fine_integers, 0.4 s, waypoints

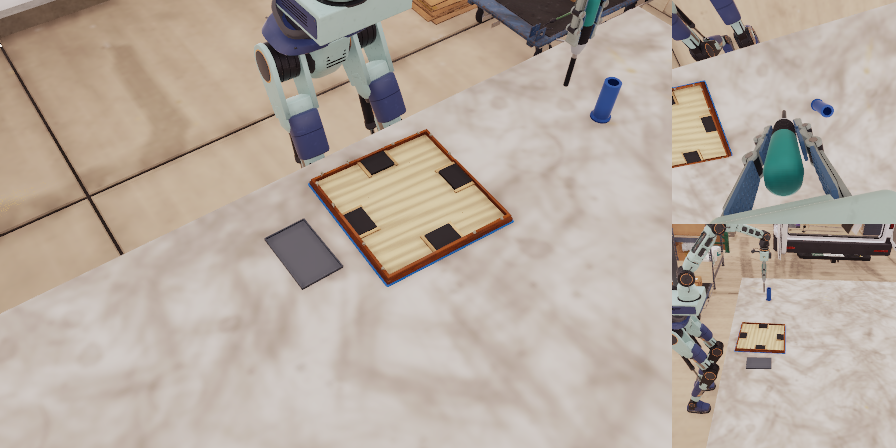R 513 267 267, 0 1 -100, 0 100 1, 35. Base. Camera 1214 -797 1099, -53 34 -78, 56 83 -1
51317,26695,26659,5,-31409,-90,3524,0,0,0

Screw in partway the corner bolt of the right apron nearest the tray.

47294,12754,25282,0,-31352,25,49,0,-15,0
